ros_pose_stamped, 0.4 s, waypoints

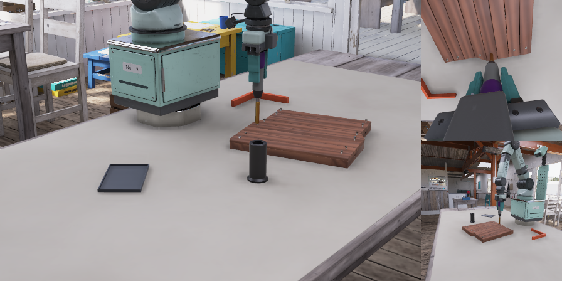R 299 39 165, -1 0 -100, 24 -97 0, 35. Camera 1287 -1265 583, -62 70 -34, 75 66 -1
pose: {position: {x: 0.2991, y: 0.0392, z: 0.1649}, orientation: {x: -0.993, y: -0.119, z: 0.002, w: 0.002}}
gripper: {position: 0.0346}

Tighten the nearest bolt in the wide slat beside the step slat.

pose: {position: {x: 0.2991, y: 0.0392, z: 0.1619}, orientation: {x: -0.993, y: -0.119, z: 0.002, w: -0.001}}
gripper: {position: 0.0253}
